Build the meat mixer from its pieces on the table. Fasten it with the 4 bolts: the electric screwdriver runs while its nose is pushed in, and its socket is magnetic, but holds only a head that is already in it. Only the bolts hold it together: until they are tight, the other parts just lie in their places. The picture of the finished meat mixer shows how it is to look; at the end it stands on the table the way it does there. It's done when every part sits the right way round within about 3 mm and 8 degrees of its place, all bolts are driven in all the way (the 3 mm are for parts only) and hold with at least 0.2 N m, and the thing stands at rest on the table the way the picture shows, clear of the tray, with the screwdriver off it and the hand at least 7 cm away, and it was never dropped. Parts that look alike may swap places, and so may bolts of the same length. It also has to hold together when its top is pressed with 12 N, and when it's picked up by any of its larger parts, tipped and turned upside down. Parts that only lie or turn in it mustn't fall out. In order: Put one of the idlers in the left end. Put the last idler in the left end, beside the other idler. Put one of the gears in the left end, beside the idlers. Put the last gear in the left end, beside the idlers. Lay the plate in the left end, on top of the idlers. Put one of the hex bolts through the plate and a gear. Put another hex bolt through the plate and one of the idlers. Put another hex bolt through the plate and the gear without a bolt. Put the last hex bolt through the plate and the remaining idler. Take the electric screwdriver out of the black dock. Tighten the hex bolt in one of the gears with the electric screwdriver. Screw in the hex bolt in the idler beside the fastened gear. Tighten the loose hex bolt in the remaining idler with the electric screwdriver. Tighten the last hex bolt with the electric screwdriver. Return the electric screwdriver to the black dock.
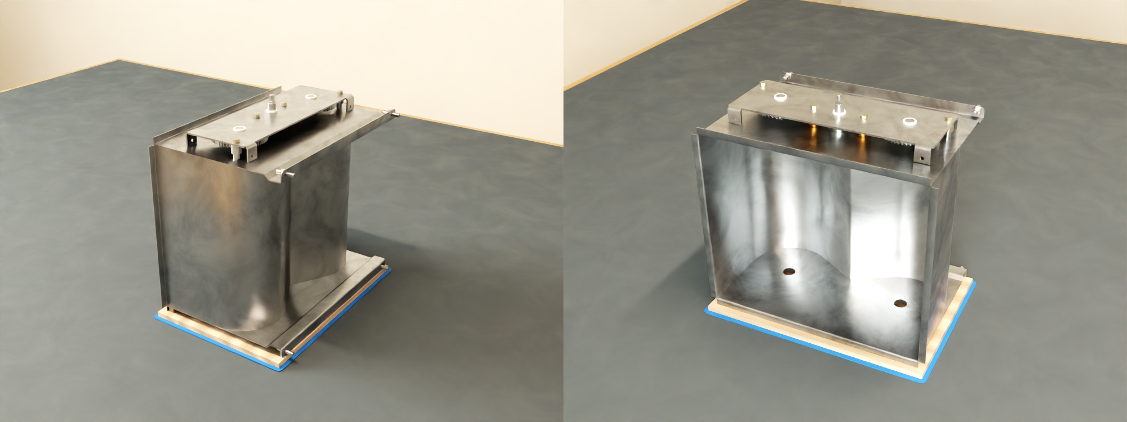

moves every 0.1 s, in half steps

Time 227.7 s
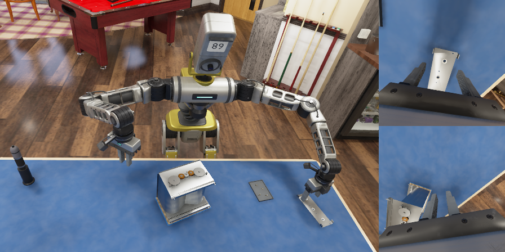C539 R457692415501600500412501547022e413665466 L665746431500600500593500536076e653663497

L504508493
L506516489
L508524486
L508528486
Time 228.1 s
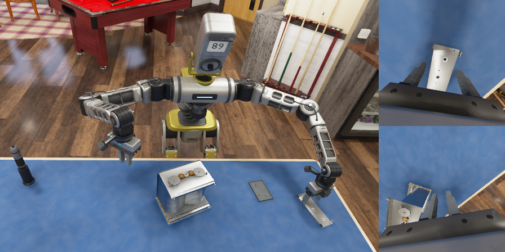C539 R457692415501600500412501547022e413665466 L667750428500600500593500536076e651665493

L506526489
L505520496
L501514498
L501510498
